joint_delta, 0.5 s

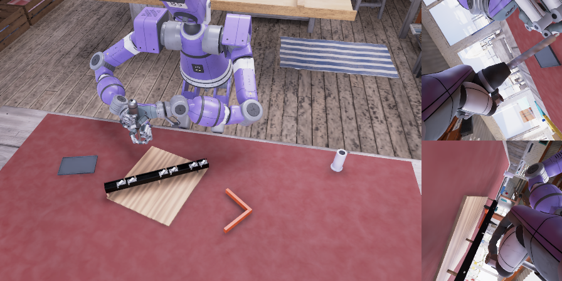R joints 33 59 -30 120 110 -14 -143, 490 -133 80, 93 26 -25, -27 96 0, 0, tips 17 40 106, 19 50 107, 7 45 64, -10 42 58. L joints 83 21 -62 107 43 -25 -69, 555 -155 230, 87 -47 -13, 46 88 -5, 0, tips 36 -63 103, 20 -36 70, 6 -35 69, -9 -32 63. Torso joints 356. Base. Camera 1408 366 1082, -70 -16 -70, -21 98 -1

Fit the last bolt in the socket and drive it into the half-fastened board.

R408504589520552475438503t500494500i499510500m500499508r500499508 L517439520395449489506500t499498499i502492487m500492488r500488491
